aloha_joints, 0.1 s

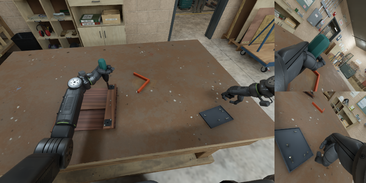R joints 42 81 -61 69 127 -53 -72, 458 -532 70, 0 0 -100, 77 64 0, 4, tips 14 27 91, 15 51 92, 5 36 62, -8 34 55, -18 32 50. L joints 36 7 -9 62 99 -48 3, 663 48 186, 0 -100 -1, -100 0 -8, 0, tips 11 -37 97, 18 -23 95, 6 -33 64, -8 -32 63, -19 -31 62. Torso joints 691. Base. Camera 130 -12 598, 65 -8 -76, -12 -99 0
[0.631, 0.125, -0.161, 1.075, 1.723, -0.845, 0.047, 0.00, 0.011, -0.037, 0.097, 0.018, -0.023, 0.095, 0.006, -0.033, 0.064, -0.008, -0.032, 0.063, -0.019, -0.031, 0.062, 0.741, 1.408, -1.068, 1.201, 2.224, -0.926, -1.257, 0.05, 0.014, 0.027, 0.091, 0.015, 0.051, 0.092, 0.005, 0.036, 0.062, -0.008, 0.034, 0.055, -0.018, 0.032, 0.050, 0.691, 0.000, 0.000, 0.000]

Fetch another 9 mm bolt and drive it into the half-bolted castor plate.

[0.627, 0.122, -0.157, 1.068, 1.730, -0.848, 0.042, 0.00, 0.017, -0.054, 0.090, 0.023, -0.004, 0.075, 0.006, -0.034, 0.059, -0.009, -0.034, 0.055, -0.018, -0.033, 0.050, 0.742, 1.407, -1.068, 1.201, 2.222, -0.927, -1.255, 0.04, 0.014, 0.027, 0.091, 0.015, 0.051, 0.092, 0.005, 0.036, 0.063, -0.008, 0.034, 0.055, -0.017, 0.032, 0.049, 0.691, 0.000, 0.000, 0.000]
